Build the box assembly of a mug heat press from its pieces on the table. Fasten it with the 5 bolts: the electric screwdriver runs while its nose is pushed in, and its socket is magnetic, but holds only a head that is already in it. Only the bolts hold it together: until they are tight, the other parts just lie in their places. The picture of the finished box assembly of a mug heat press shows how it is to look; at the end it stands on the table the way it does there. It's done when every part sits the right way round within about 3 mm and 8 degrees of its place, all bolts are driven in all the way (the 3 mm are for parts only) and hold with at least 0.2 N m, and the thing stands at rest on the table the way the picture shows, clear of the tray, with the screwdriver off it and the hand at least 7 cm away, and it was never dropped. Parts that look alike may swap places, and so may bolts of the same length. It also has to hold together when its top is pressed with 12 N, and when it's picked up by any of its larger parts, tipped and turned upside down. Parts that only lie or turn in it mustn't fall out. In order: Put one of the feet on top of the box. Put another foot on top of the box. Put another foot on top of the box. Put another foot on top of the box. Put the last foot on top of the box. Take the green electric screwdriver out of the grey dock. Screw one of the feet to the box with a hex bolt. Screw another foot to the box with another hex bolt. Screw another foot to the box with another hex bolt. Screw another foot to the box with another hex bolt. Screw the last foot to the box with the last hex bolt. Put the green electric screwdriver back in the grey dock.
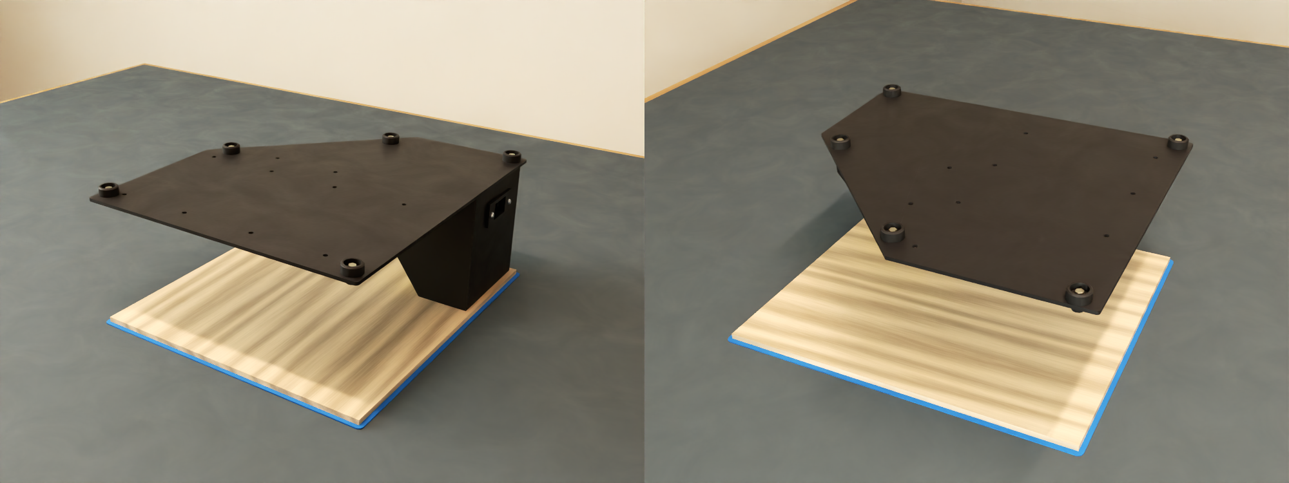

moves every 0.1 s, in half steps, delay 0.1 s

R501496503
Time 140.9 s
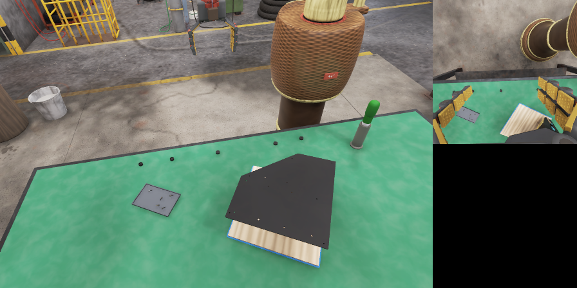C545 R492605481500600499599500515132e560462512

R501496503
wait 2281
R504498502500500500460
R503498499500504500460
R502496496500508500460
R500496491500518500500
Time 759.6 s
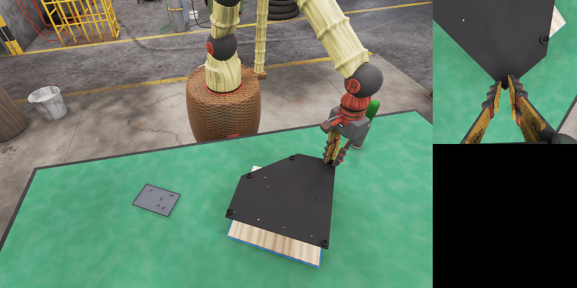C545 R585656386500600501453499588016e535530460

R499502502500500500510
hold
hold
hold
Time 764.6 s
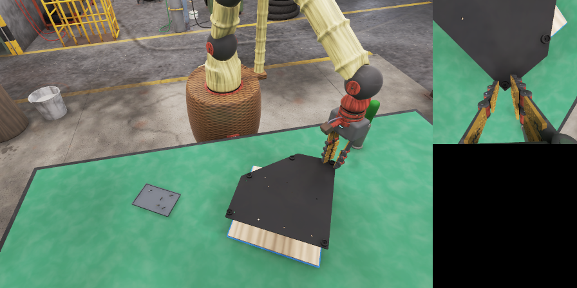C545 R585656386500600501453499588026e535531460

hold
hold
hold
hold
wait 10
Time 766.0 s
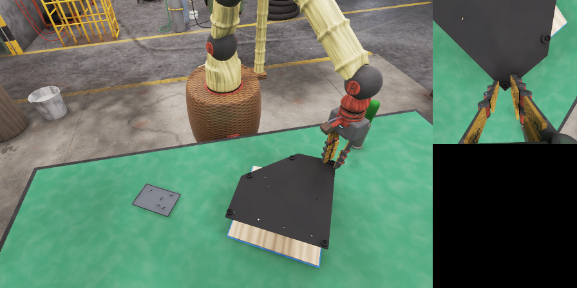C545 R585656386500600501453499588026e535531460

hold
hold
hold
hold
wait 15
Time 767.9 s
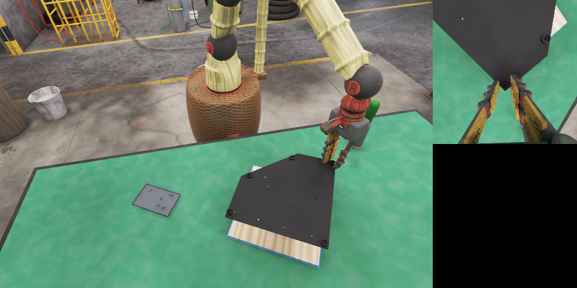C545 R585656386500600501453499588026e535531460

hold
hold
hold
hold
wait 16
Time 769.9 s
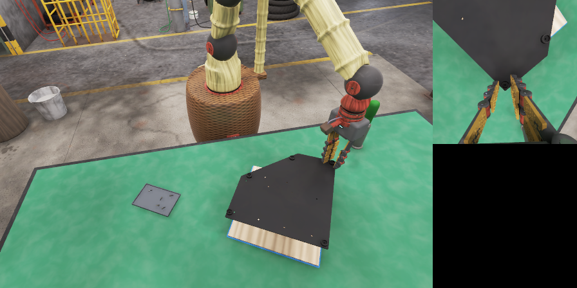C545 R585656386500600501453499588026e535531460

hold
hold
hold
hold
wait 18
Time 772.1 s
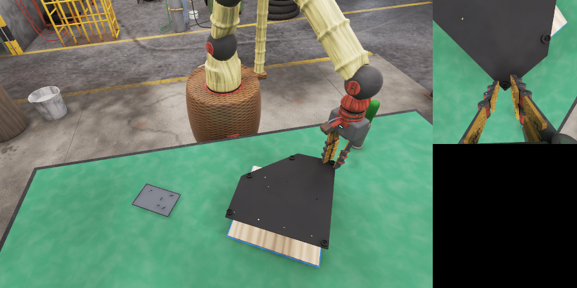C545 R585656386500600501453499588026e535531460

hold
hold
hold
hold
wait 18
